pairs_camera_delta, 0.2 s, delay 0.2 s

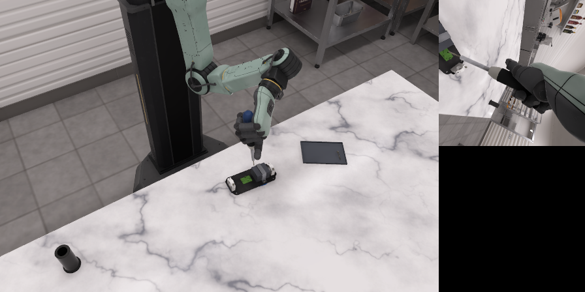R 26 -21 1033, -87 44 24, 25 79 -55, 0, tips 80 114 95, 28 38 84, 6 37 69, -16 38 60. Camera 996, 0 -65 -76

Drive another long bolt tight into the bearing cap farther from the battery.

position x=-52 y=+10 z=-9 rotation rx=-5.0 ry=-4.4 rz=+6.3 thumb thumb_x=-1 thumb_y=+0 thumb_z=+1 index index_x=+0 index_y=+0 index_z=-4 middle middle_x=+0 middle_y=+3 middle_z=+0 ring ring_x=+0 ring_y=+3 ring_z=-2
